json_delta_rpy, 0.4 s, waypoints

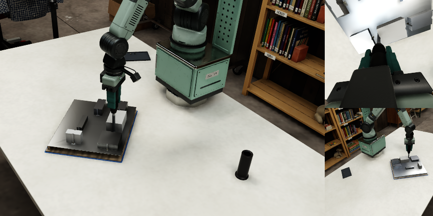R 441 79 928, 1 0 -100, -83 -56 -1, 33. Camera 1040 1033 1687, -54 -62 -57, -78 62 7

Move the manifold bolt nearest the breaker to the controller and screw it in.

{"arm": {"position": {"x": 0.0, "y": -0.1, "z": -2.5}, "grip": 0.00}}
